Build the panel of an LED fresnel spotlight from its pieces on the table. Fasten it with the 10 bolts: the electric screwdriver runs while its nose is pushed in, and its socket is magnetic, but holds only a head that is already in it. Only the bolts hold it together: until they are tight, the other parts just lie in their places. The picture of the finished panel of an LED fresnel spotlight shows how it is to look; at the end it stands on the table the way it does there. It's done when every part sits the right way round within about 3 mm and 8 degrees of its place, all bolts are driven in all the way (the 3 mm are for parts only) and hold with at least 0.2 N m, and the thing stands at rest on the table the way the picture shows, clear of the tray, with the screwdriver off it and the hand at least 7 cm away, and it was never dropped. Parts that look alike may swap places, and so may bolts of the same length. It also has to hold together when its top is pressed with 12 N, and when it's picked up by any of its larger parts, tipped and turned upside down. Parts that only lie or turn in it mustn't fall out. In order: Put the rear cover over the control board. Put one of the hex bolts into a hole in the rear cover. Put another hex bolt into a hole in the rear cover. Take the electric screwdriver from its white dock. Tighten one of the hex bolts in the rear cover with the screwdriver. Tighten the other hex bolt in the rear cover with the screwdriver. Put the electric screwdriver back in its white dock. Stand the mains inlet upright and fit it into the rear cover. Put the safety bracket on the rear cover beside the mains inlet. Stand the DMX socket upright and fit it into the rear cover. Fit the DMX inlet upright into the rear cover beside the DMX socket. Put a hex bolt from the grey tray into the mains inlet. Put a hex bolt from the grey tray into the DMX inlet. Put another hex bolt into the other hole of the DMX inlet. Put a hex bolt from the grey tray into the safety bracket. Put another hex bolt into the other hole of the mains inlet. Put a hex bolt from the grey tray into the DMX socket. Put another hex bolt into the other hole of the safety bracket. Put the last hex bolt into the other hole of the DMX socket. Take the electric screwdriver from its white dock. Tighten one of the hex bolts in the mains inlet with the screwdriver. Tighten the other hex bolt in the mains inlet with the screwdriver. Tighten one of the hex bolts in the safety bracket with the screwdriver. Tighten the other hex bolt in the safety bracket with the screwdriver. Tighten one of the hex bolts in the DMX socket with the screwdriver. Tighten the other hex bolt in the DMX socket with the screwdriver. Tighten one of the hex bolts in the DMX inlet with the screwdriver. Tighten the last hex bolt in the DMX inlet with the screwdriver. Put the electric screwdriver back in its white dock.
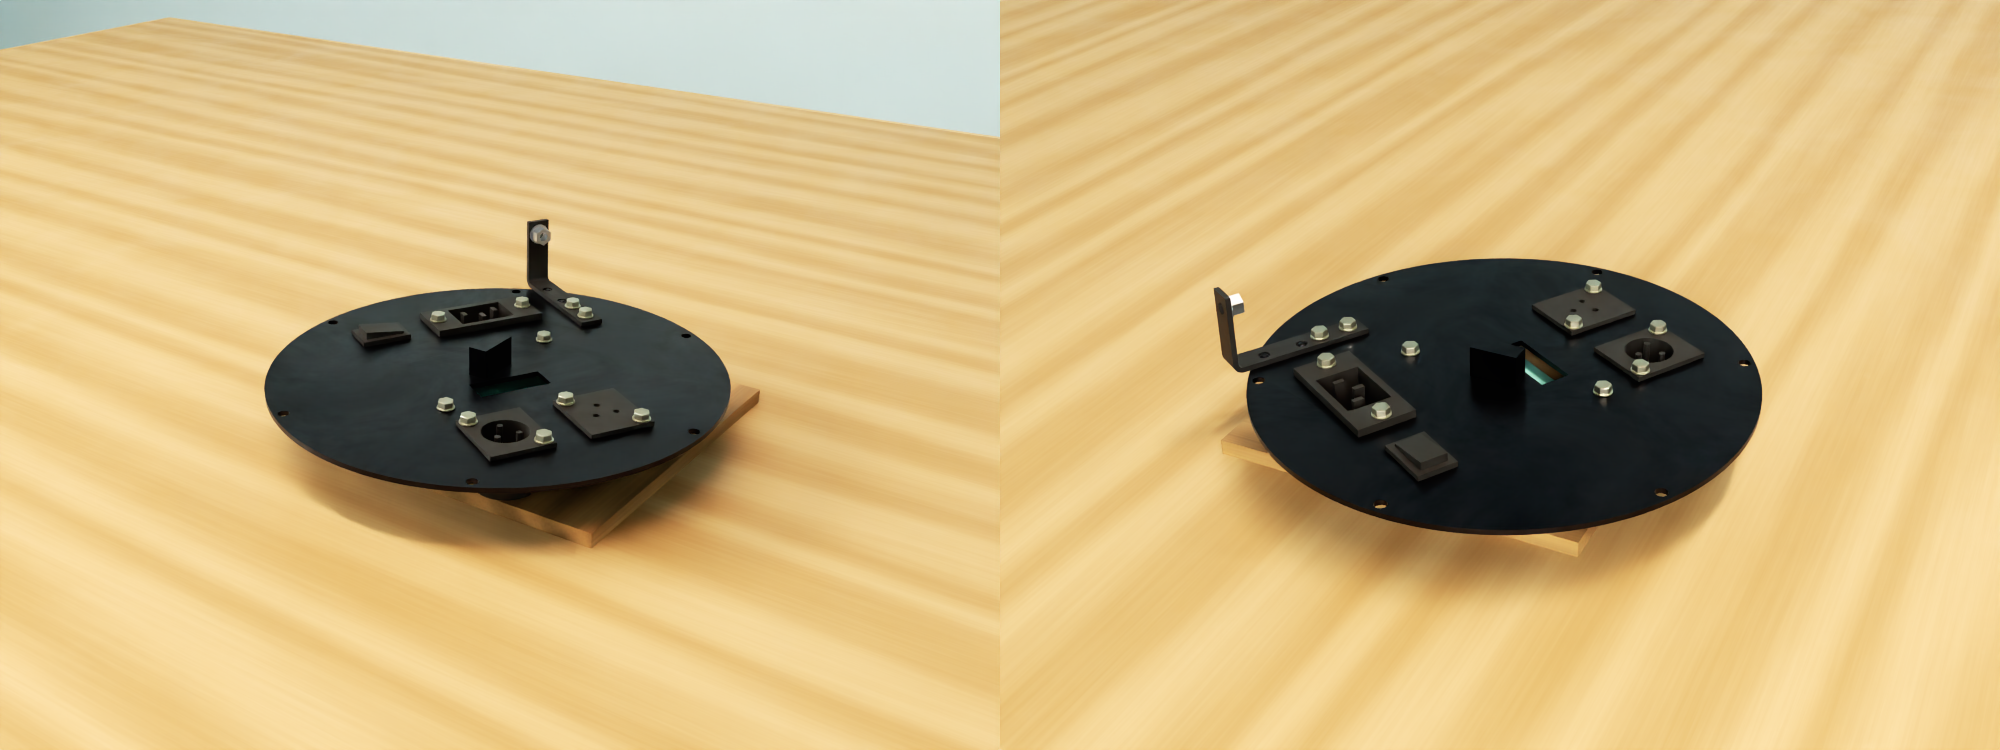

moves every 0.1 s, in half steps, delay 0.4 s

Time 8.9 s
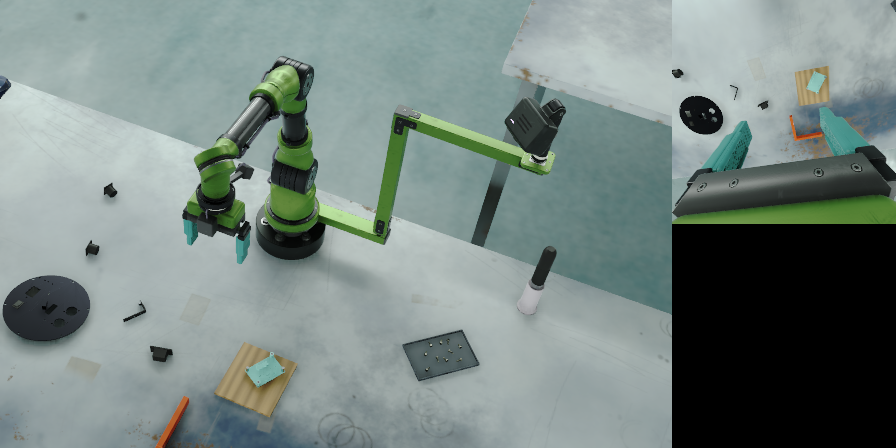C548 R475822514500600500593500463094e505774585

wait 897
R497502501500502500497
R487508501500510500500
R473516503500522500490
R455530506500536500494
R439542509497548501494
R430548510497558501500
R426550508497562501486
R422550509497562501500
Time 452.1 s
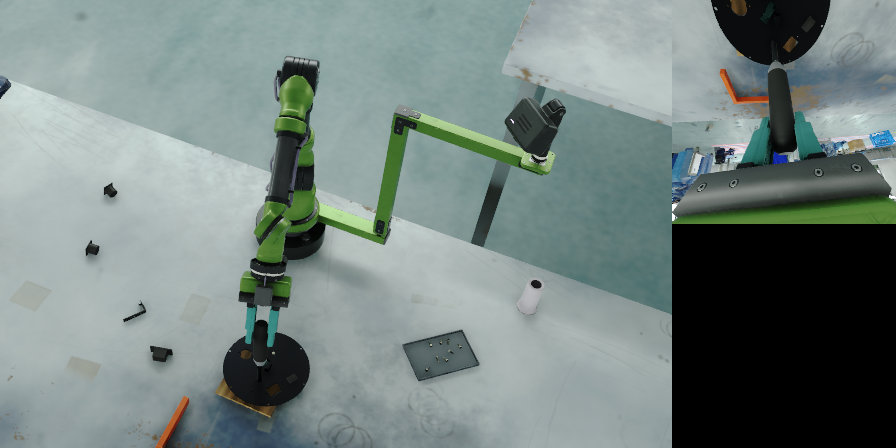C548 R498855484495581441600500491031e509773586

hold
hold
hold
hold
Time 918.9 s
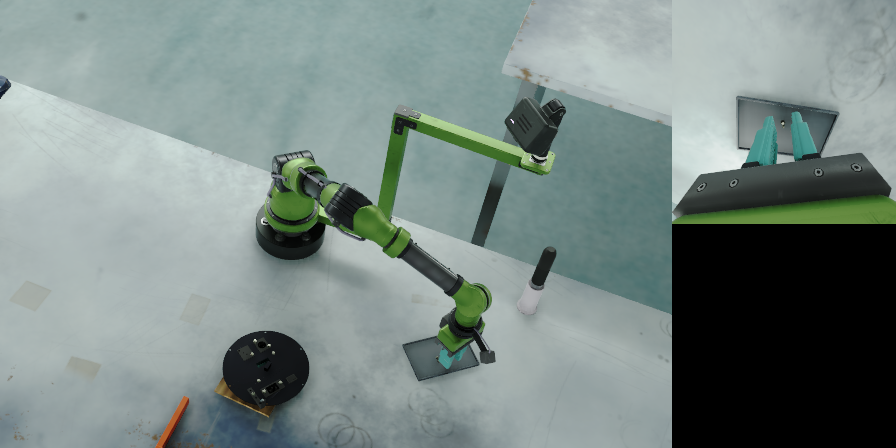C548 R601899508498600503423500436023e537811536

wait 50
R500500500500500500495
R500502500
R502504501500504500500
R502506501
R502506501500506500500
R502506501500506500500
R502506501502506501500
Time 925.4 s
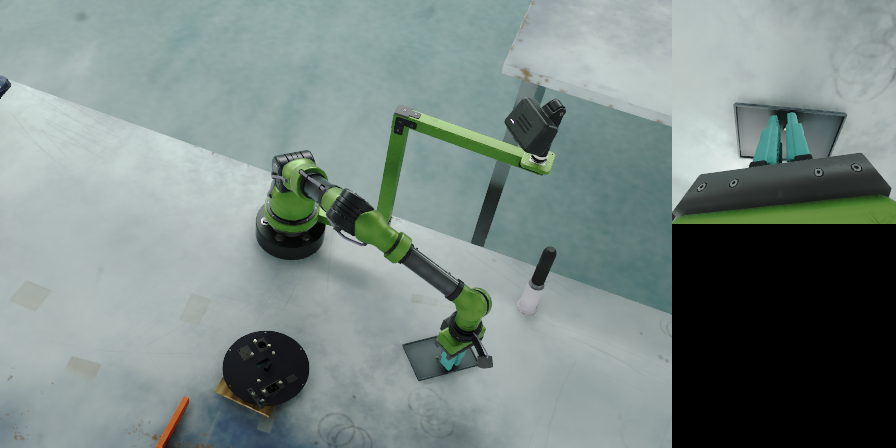C548 R601903508497600503419500442012e538813535

R500502500500500500497
hold
R498502499500500500497
hold
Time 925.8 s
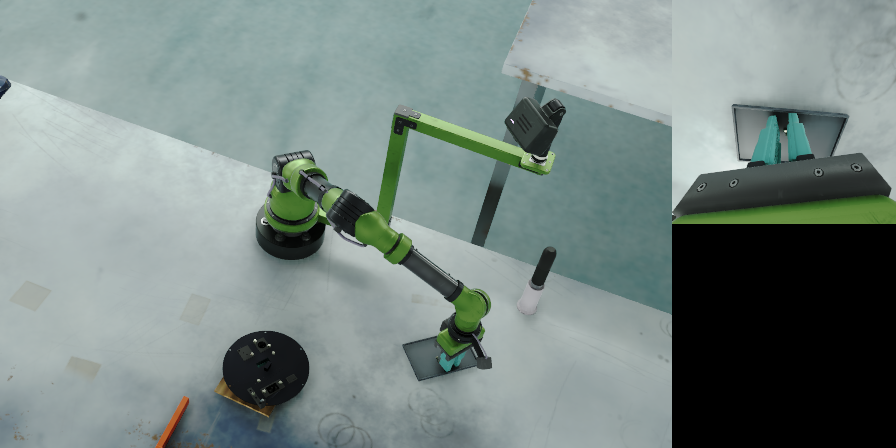C548 R601904508498600503419500442015e538813534

hold
hold
hold
hold
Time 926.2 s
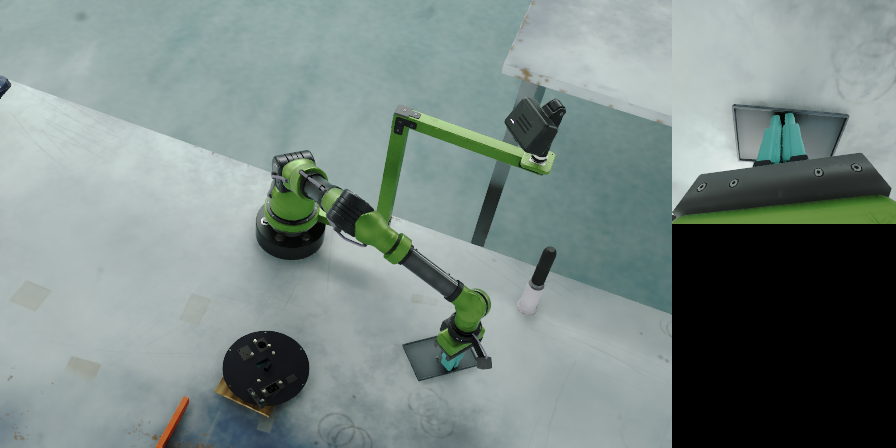C548 R601904508498600503419500442006e538813534

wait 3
Re517486517
hold
hold
R500502500
hold
hold
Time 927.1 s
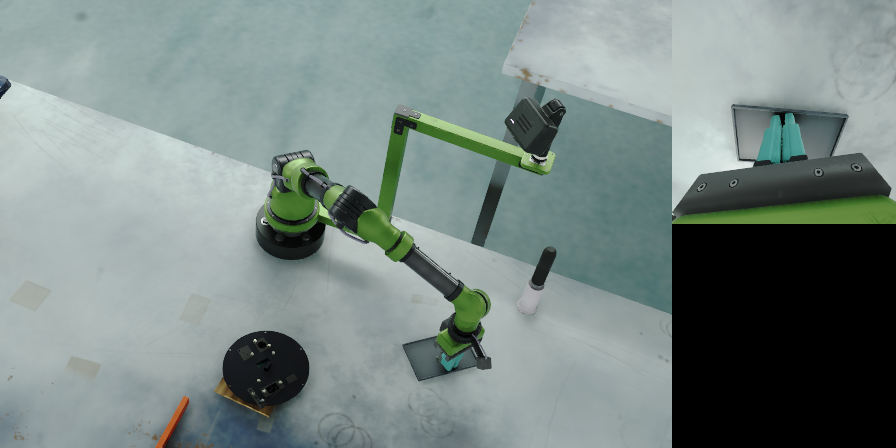C548 R601904508498600503419500442006e539812536

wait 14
R500500500
R500486500
R498474499501502498500
R491472496501514496500
R481480493502530494500
R473486487501546492500
R465494485500558489500
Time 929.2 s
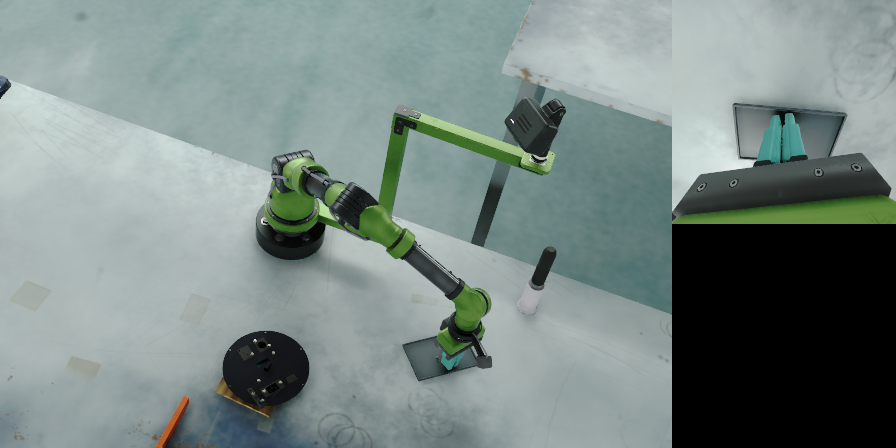C548 R601902508498600503419500442006e540811537

R462496483501562487500
R462496483501562487500
R460496482502562488500
R460498482507562488500
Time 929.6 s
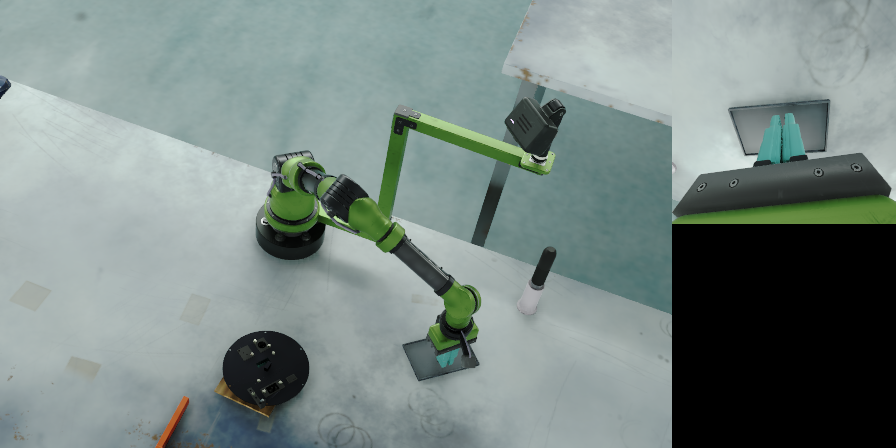C548 R597898506504600503407505465006e534807538

R460498482509562488500
R461498485509560486500
R461496485509560486500
R461496485509560486500
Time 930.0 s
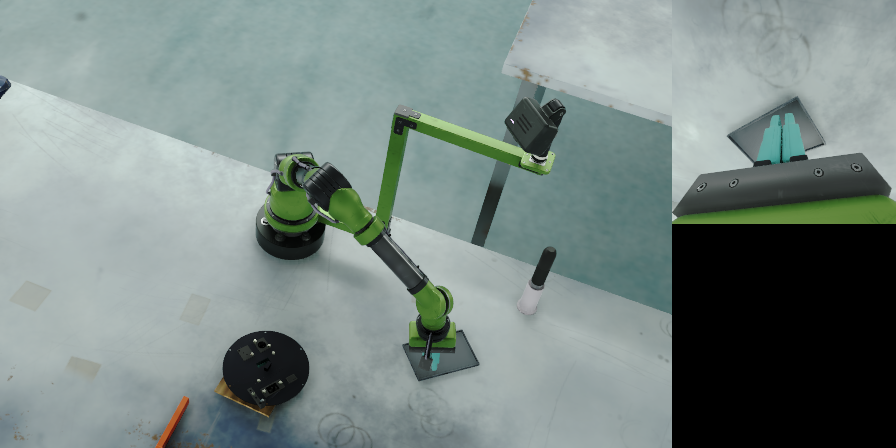C548 R589897503513599500401513505006e526801539

R461494485512560485500
R458496486515560484500
R460496487516558485500
R462496488518558486500
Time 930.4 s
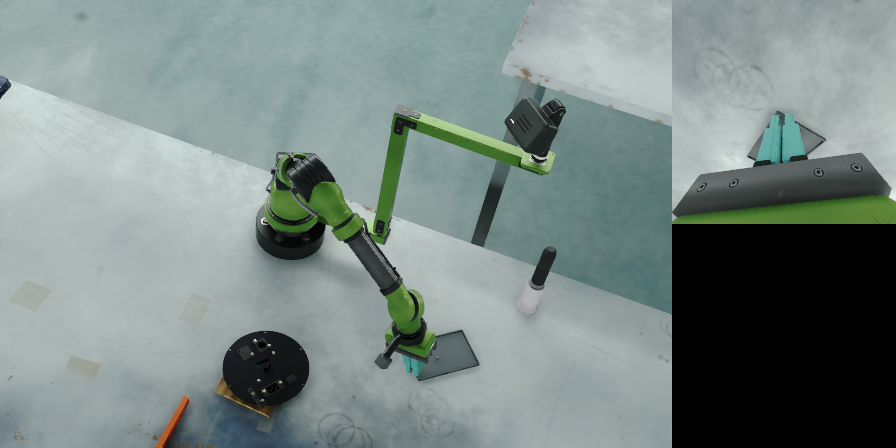C548 R580896499524597499418521554006e518797541

R460494487519558484500
R460496487519558484500
R460496487521556484500
R459496489524554483500
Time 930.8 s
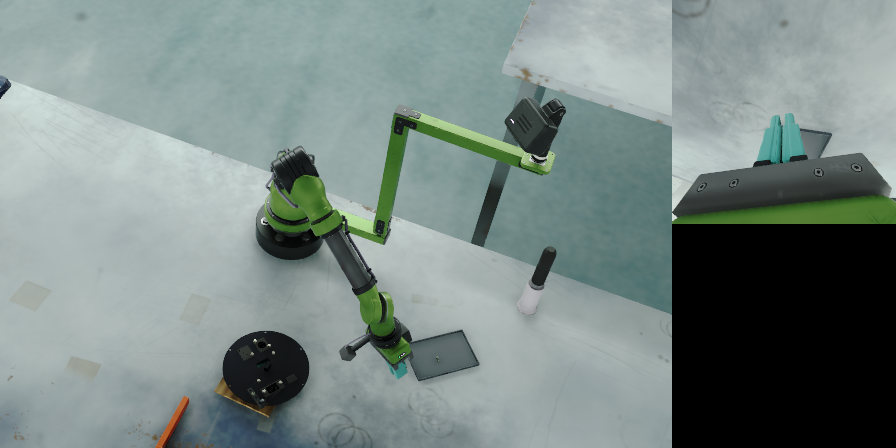C548 R571895496534594496453520586006e510795543

R459494489526554482500
R459496489528554483500
R457498488528554483500
R457498488526554482500
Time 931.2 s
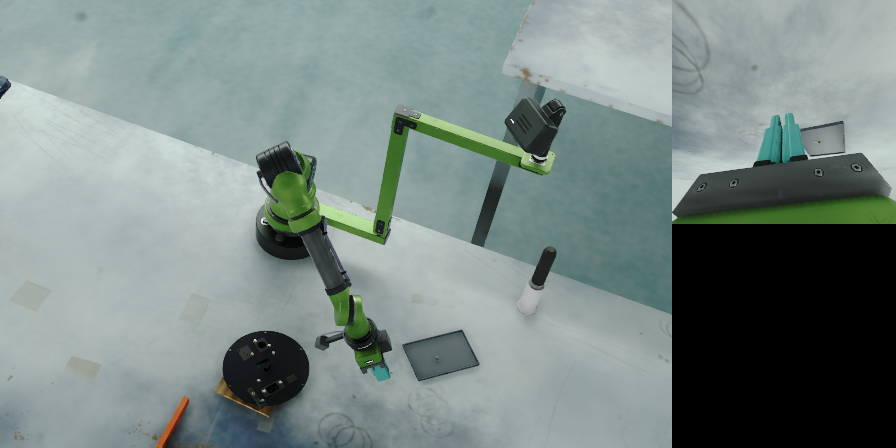C548 R562894493543590494495509599006e502794544

R457496488528552483500
R459494489531550482500
R459494491533550481500
R459494491535548481500
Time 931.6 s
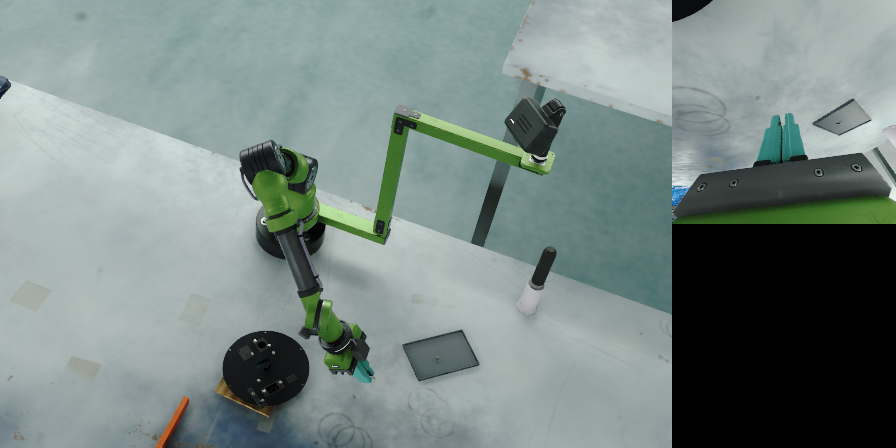C548 R553894491552585492535487593006e494794546

R459494491535548481500
R457494490536548479500
R456496492536548479500
R458496492538546480500
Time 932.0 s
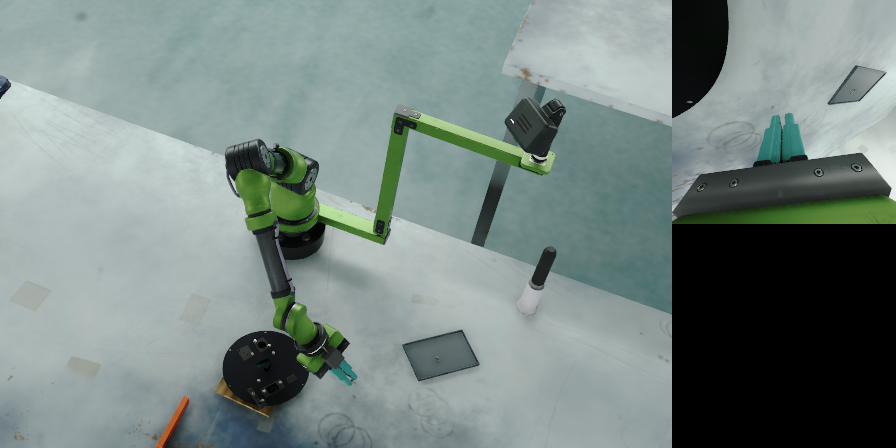C548 R545893489559580490560464571006e487795547

R458496492540544479500
R460494493541542477500
R458494492541542477500
R459494491542540480500
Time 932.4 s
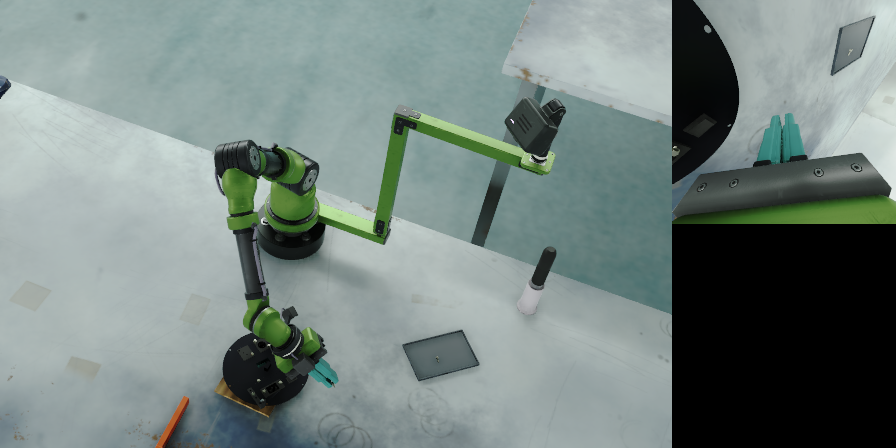C548 R535891486568573488573437528006e482796549

R458496492544538480500
R457496494545538479500
R457494494545538477500
R459494495547536477500
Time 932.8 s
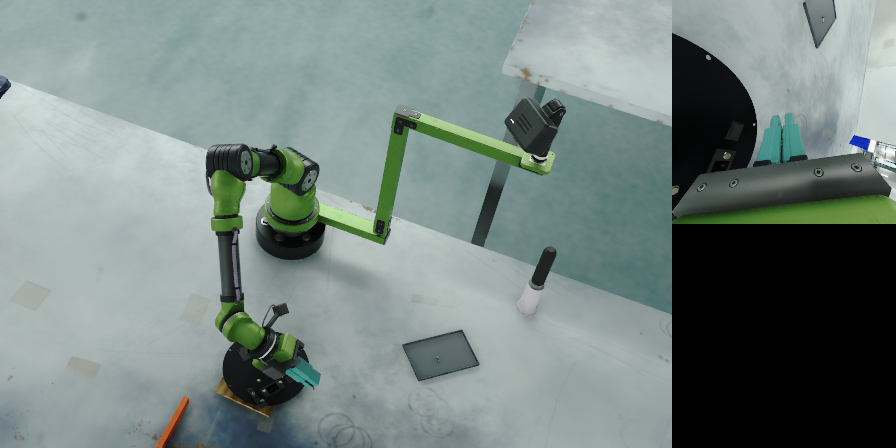C548 R526890485575565486563424484006e478799549

R459494495547534477500
R459494495547534477500
R459494495547532477500
R459494495550530476500
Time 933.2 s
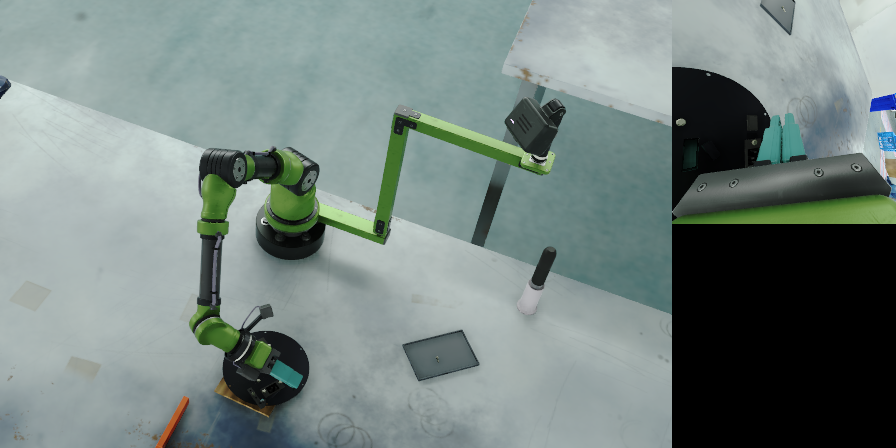C548 R518889484580558485543426448006e475801548

R458496497552528477500
R458496497552526477500
R460494498550526476500
R464496499545524479500
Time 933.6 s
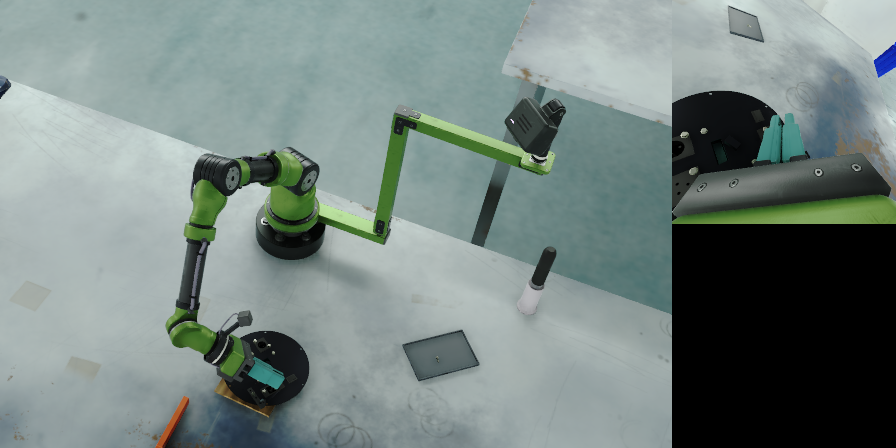C548 R508887482586548483512450414006e472805546

R473506498534518485500
R482514497521512491500
R493522497508506495500
R496526499
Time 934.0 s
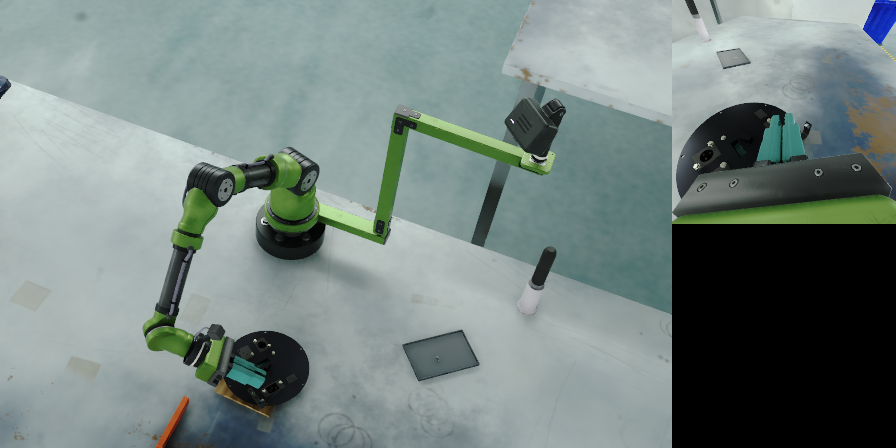C548 R499886482590539482487485402006e469810545

R500518500500500500500
hold
hold
hold
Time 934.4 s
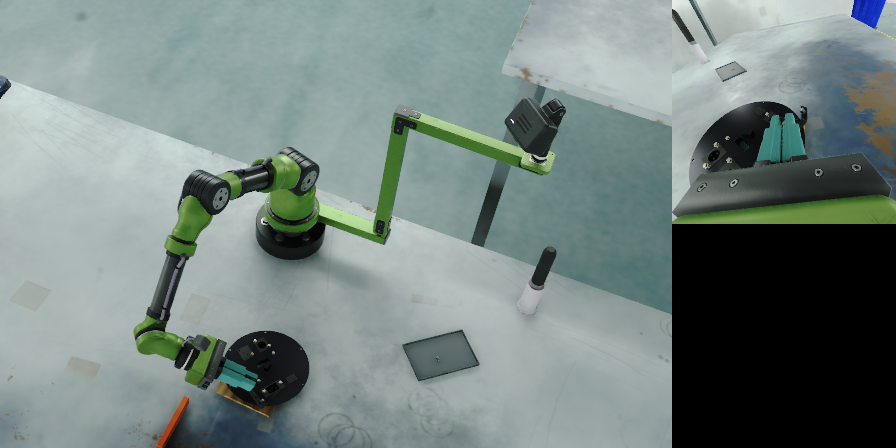C548 R496890481591535481479500402006e467814543

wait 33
R499500502
R501500503497500501500
hold
hold
hold
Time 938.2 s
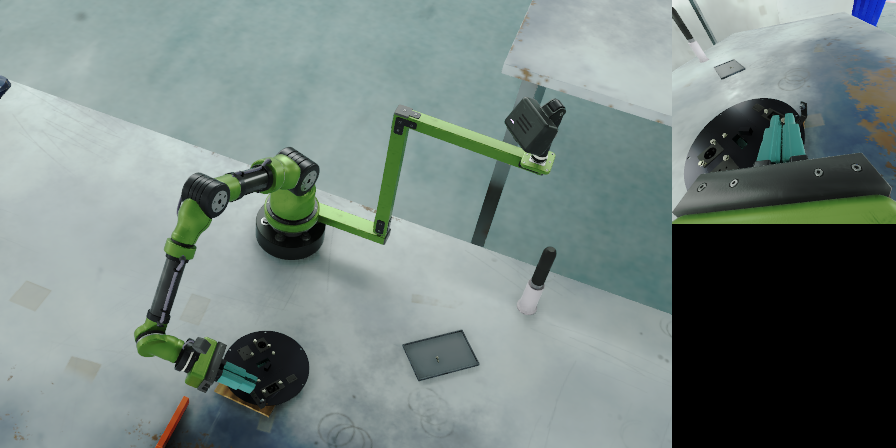C548 R496891481591536481479500402006e467816542

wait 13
R500502500
R500506500
R500506500
R500506500
R500506500
R500506500
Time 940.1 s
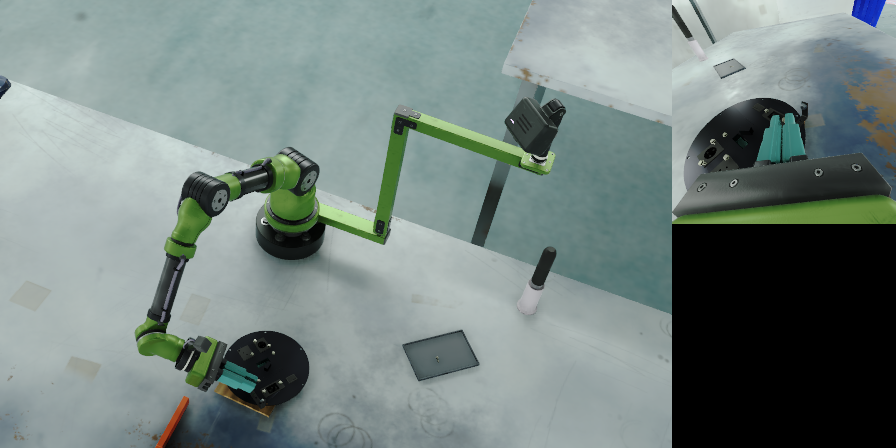C548 R496891482591536480479498402006e467815543

R500504500
R500504500
hold
hold
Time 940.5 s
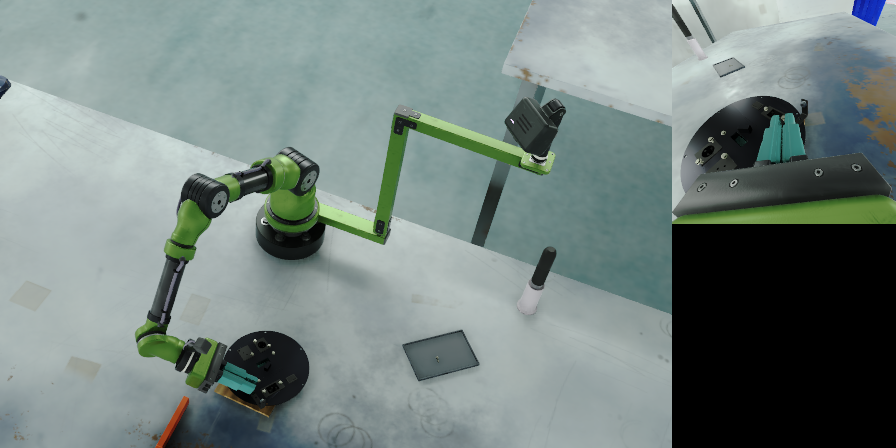C548 R496892482591536480479498402006e466816542

hold
hold
hold
hold
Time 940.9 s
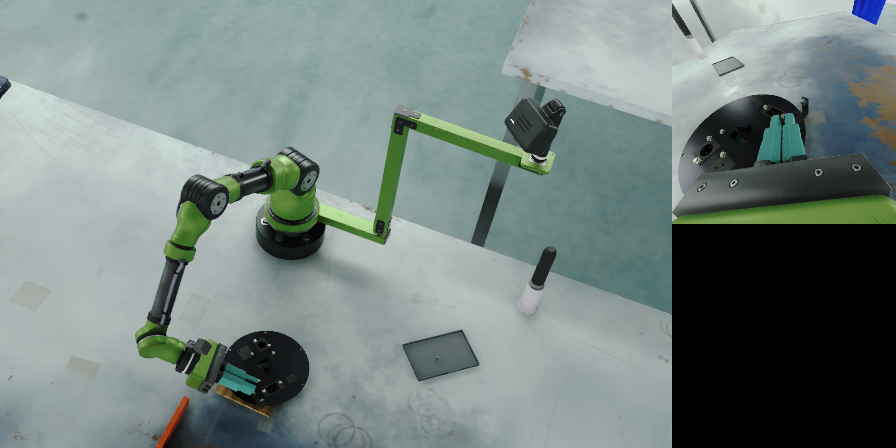C548 R496893482591536480479498402006e466817542

hold
hold
hold
hold
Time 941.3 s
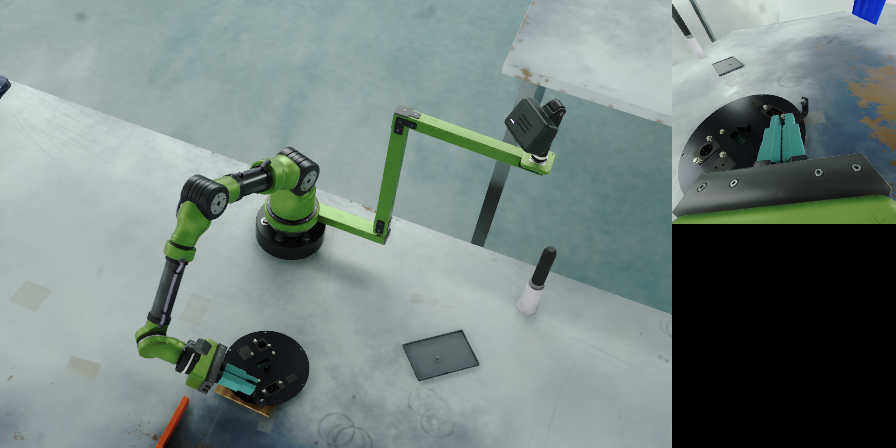C548 R496893482591536480479498402006e466817542

hold
hold
hold
hold
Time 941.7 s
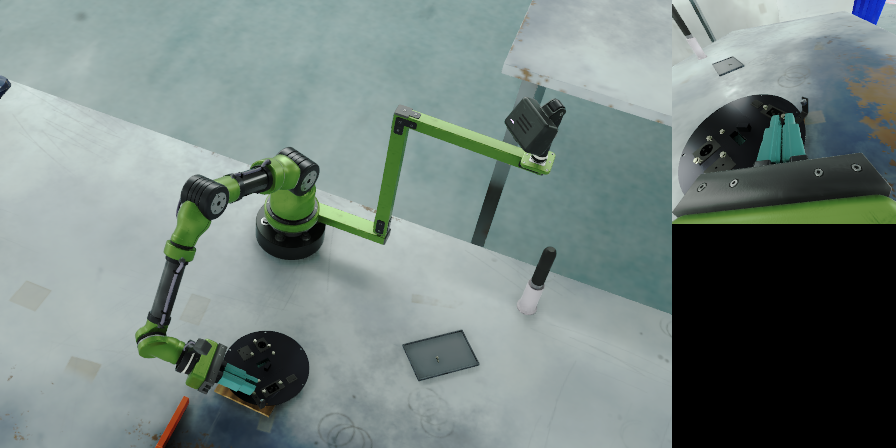C548 R496893482591536480479498402006e466817542

hold
R500500500500500500506
hold
hold
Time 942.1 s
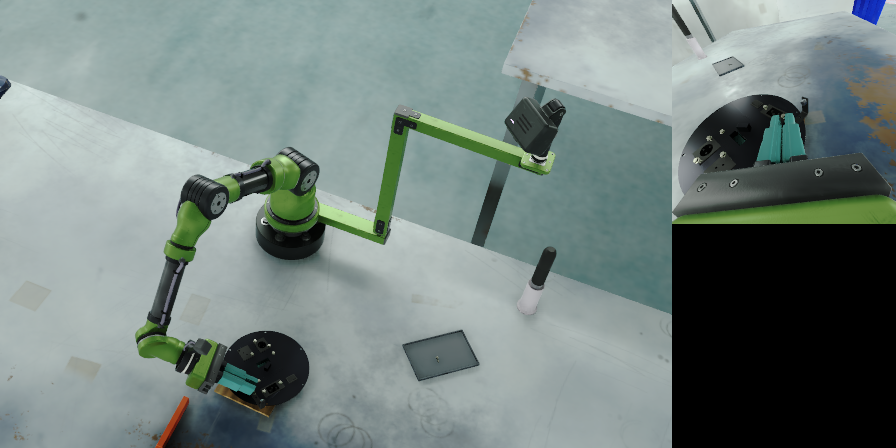C548 R496893482591536480479498402006e466817542

hold
hold
hold
hold
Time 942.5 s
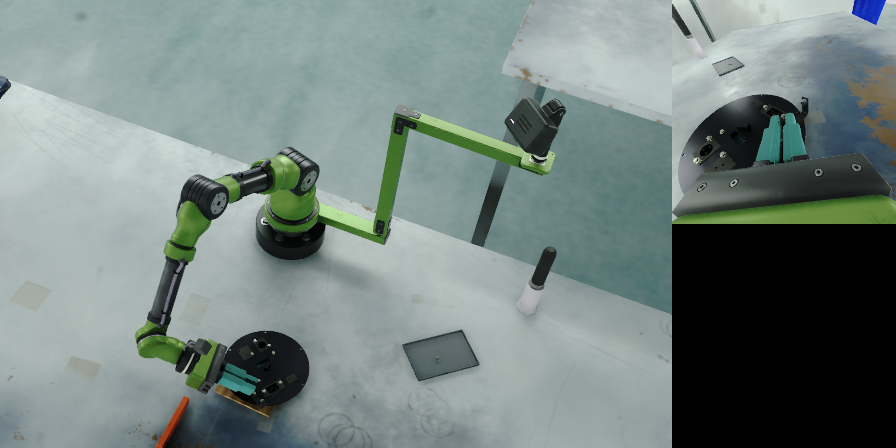C548 R496893482591536480479498402012e466817542

hold
hold
hold
hold
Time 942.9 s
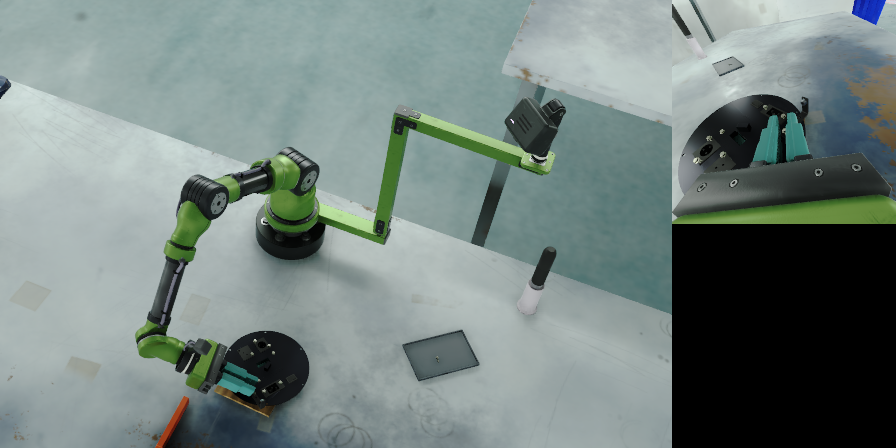C548 R496893482591536480479498402012e466817542

hold
hold
hold
hold
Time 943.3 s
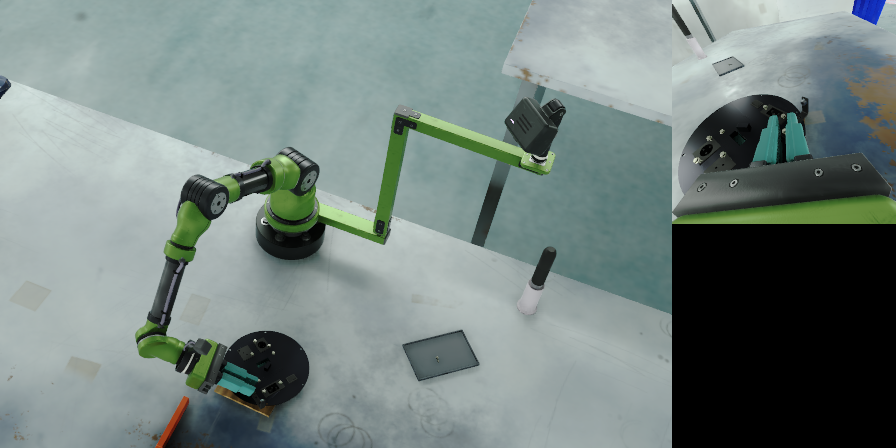C548 R496893482591536480479498402012e466817542

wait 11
R500494500
R499480502
R509468504496498505500
R532466506486492514500
R557470509476484523504
R579474513466478532500
R591476514462474539500
R594480517461472541500
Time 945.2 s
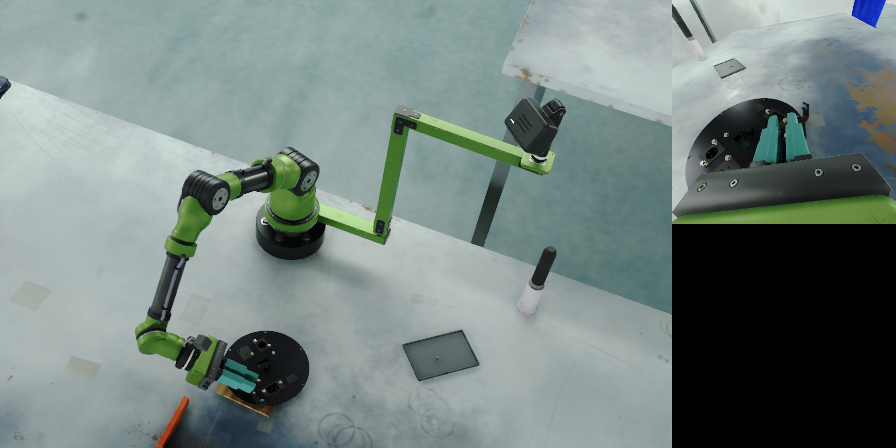C548 R496891482591536480479498402012e467813543

R593486519462470539500
R593494521464466538500
R592500522466464538500
R592502522468462539500
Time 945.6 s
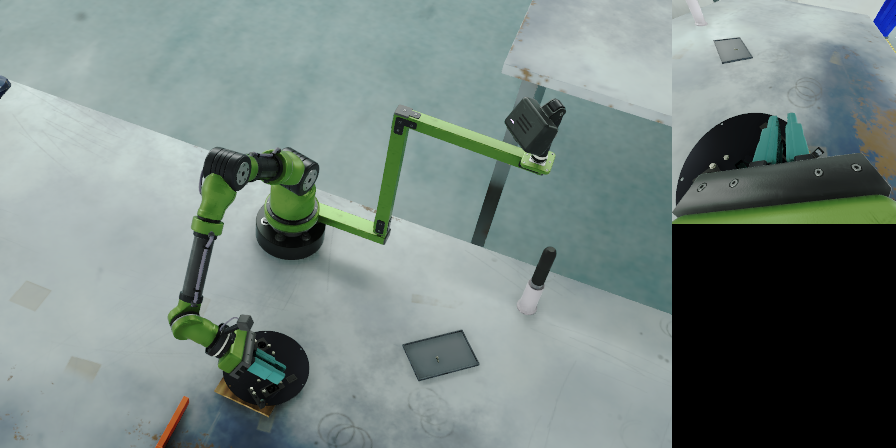C548 R512884484583552483498472404013e479799548

R593502525472458539500
R592504527474456539500
R591504531475456537504
R590504533477454536500
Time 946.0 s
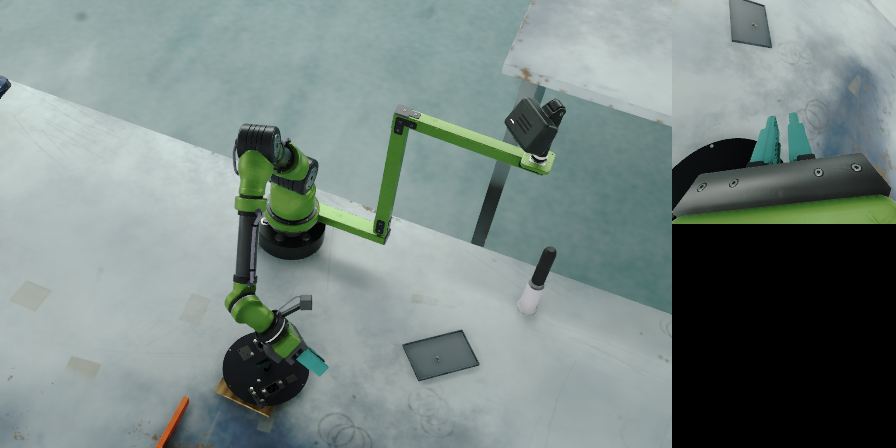C548 R532882489569570485531451419016e493788554

R588506532482452536500
R588508534485450535500
R586514539487450534500
R585520541491450535500
